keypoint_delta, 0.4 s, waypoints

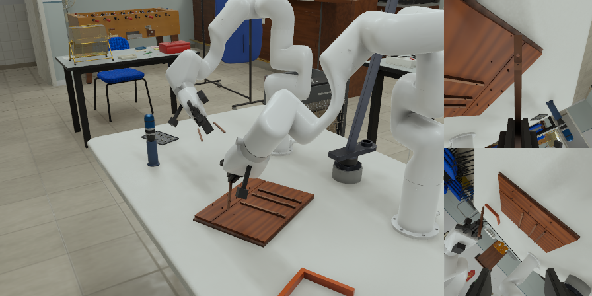R -75 488 1386, 42 50 -76, 35 69 64, 56. L 20 521 1057, -33 74 59, -94 -34 -10, 6. Camera 688, -1 39 92, 100 3 0

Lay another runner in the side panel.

R498492567476560520497525536 L481510516541554427529538440
